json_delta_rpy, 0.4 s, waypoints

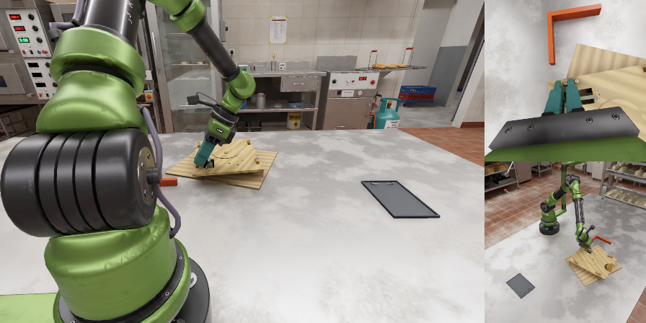R 387 -23 60, -6 52 -85, 100 9 -2, 11. Camera -174 -122 314, 90 -2 -43, -3 -100 -1

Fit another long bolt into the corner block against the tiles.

{"arm": {"position": {"x": -0.2, "y": 9.2, "z": 4.2}, "rotation": {"roll": -27.4, "pitch": -3.2, "yaw": 1.2}}}
